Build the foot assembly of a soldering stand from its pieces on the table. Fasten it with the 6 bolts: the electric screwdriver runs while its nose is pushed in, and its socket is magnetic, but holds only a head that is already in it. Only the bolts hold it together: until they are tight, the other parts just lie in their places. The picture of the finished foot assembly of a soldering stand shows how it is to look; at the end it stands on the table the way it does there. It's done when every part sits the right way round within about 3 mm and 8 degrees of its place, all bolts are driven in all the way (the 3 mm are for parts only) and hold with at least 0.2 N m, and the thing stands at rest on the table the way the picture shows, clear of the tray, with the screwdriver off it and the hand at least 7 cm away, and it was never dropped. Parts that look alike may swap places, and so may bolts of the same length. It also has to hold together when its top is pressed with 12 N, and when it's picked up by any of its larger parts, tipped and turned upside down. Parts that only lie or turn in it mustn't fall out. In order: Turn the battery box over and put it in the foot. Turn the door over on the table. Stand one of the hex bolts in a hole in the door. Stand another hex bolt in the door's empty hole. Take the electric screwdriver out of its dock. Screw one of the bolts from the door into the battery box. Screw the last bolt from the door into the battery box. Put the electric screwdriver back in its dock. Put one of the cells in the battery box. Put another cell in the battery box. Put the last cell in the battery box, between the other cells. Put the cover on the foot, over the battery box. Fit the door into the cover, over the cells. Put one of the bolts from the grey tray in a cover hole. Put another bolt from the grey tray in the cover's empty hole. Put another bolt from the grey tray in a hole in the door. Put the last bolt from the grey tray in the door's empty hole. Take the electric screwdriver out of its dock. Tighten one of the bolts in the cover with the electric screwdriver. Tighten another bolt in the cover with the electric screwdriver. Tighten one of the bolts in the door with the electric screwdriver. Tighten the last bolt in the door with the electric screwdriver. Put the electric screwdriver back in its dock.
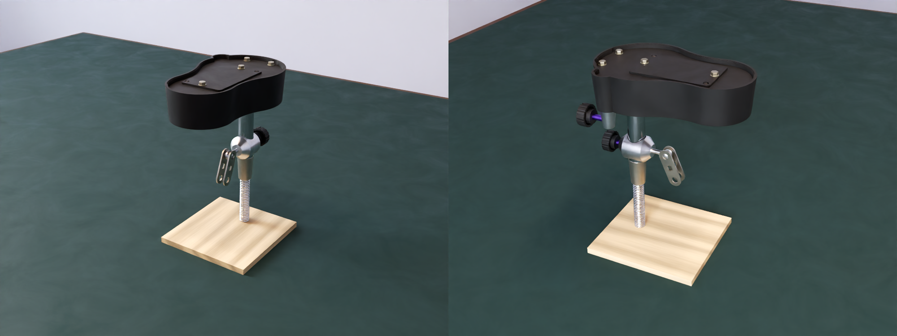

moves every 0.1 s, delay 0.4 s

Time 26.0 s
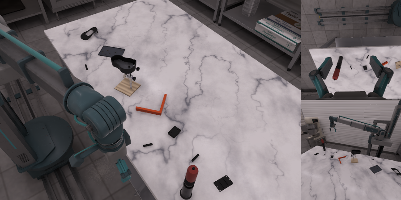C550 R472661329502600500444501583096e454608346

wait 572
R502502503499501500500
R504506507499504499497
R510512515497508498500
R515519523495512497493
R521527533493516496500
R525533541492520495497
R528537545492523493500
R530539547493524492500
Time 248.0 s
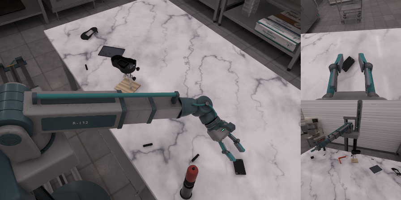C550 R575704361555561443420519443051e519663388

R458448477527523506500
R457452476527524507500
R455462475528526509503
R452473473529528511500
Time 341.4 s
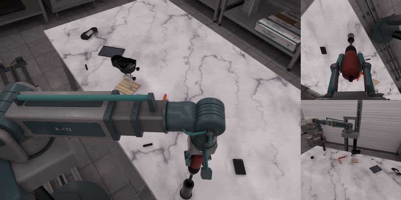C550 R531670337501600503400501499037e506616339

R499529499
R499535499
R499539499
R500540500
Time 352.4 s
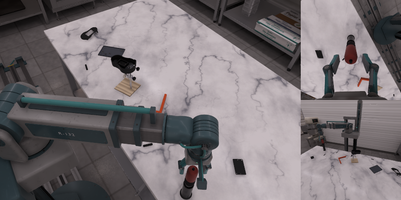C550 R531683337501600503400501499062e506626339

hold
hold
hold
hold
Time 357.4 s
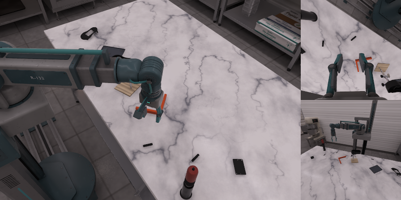C550 R497683387501600503416500554046e472627390

R497535501500553500496
R497535501500553500500
R498534501500553501496
R498534502500552501500
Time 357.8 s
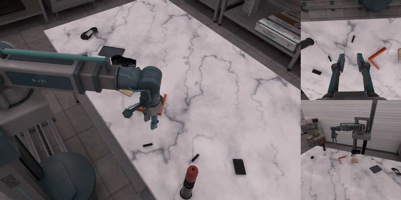C550 R496694387502600501456500590035e471636391

R498535502500552501496
R498535502499553500500
R497535501499553500496
R497535501500553500500
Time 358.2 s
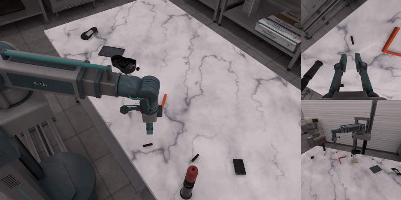C550 R495705387501600500510499599024e470644391

R497534500500552500497
R497534500500550500500
R498532499500546500500
R499529499500539500500
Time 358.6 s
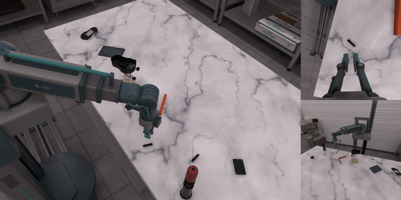C550 R494717388501600499567500575011e470653392

R499524500500529500500
R500518500500519500500
R500513500
R501508500500505500503
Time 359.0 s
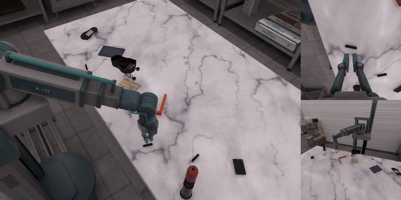C550 R493726388500600499592500540009e469661391

R501504500500502500503
R500502500500500500503
R500501500500500500503
R500500500500500500496
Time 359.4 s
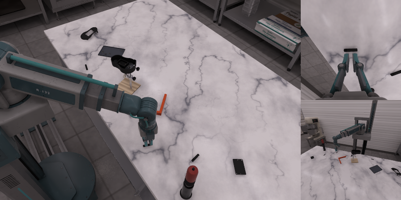C550 R493730388500600499597500524009e469665391

R500500500
hold
hold
hold
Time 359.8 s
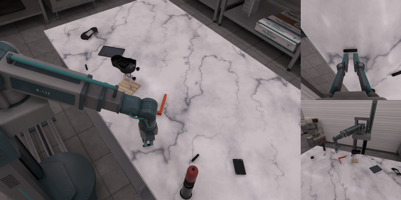C550 R493731388500600499597500524013e470666391

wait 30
R500501501
R499504502
R499507503
R499509503
R499510502
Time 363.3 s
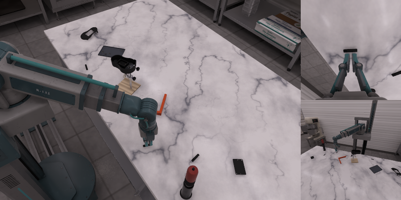C550 R493731388500600499597500524006e470666391

R499508501
R499506500
R500503500
hold
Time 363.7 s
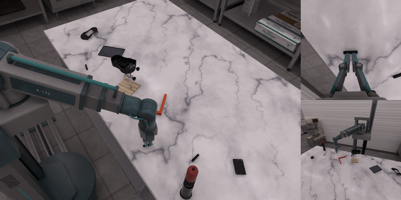C550 R493733389500600499597501524006e469668392

hold
hold
hold
hold
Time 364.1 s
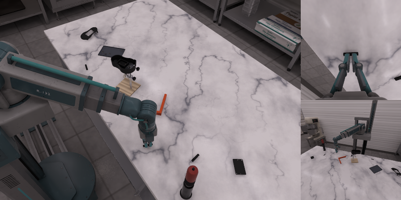C550 R493735389500600499597500524006e469669392

hold
R500501500
R500502500
R500503500
R500504500
hold
R500503501
R500500500
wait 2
